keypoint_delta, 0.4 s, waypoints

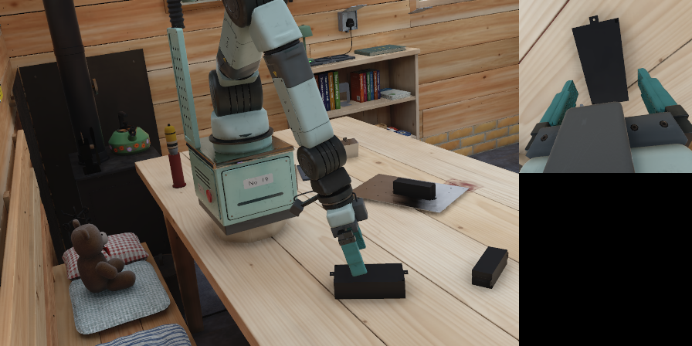R 138 543 991, 25 97 -4, -16 0 -99, 94. Camera 622, -4 33 94, 99 11 0

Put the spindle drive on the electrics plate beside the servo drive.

R510547501500498501500500501
